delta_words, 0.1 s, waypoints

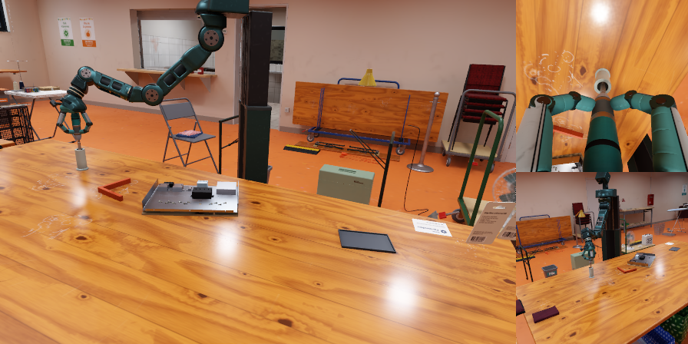R -743 336 1322, 0 100 0, 64 0 77, 24, tips 0 -19 136, 19 11 136, -17 10 136. Base. Camera 494, 2 34 94, 100 -5 0

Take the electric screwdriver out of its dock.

R up 45 tipaway 0 close 14t500512492i479488484m520489484 B500500500
